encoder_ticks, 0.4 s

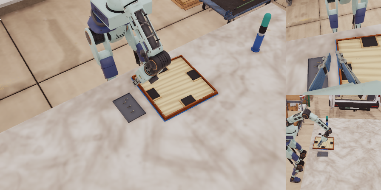R joints 31 55 25 86 -29 76 -1, 436 -153 73, -51 -4 -86, -10 100 1, 22. Torso joints 344. Base. Camera 1214 -636 1099, -53 34 -78, 56 83 -1
2400,2676,2332,3024,1718,2911,2041,22,344,0,0,2048

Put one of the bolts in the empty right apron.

2297,2708,2306,3030,1514,2957,1852,22,343,0,0,2048
